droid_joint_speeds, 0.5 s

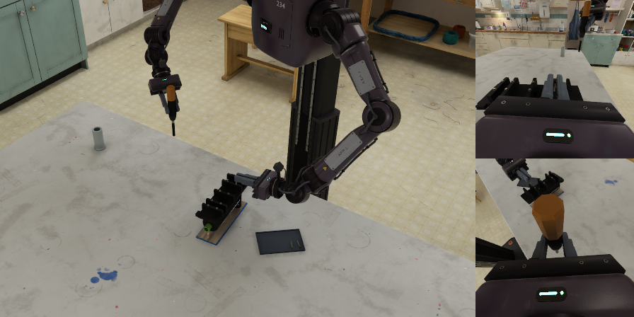R joints 44 81 -79 109 -28 23 39, 407 -220 239, 20 74 -65, 97 -26 0, 28. L joints 9 54 -69 80 13 50 -147, 388 144 146, 42 -90 -7, -91 -42 -7, 6. Torso joints 889. Base. Camera 1302 1258 1332, -50 -62 -61, -78 62 1

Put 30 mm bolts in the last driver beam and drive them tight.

[0.00, 0.00, 0.00, 0.00, 0.00, 0.00, 0.00, 1.00, 0.00, -0.01, 0.00, -0.02, 0.00, 0.01, 0.00, 0.97, 0.000, 0.000, 0.000, 0.000]
